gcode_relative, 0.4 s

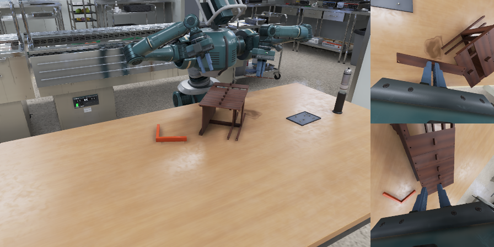R 388 -267 273, 42 14 -89, 62 67 40, 26. L 358 63 197, 13 -20 -97, -8 -98 19, 7. Base. Camera 1421 -913 621, -79 41 -45, 46 89 0

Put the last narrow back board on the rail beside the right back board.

T2 G91 G1 X2.5 Y-87.4 Z29.5 A0.4 B-5.0 C-14.8 S0.0
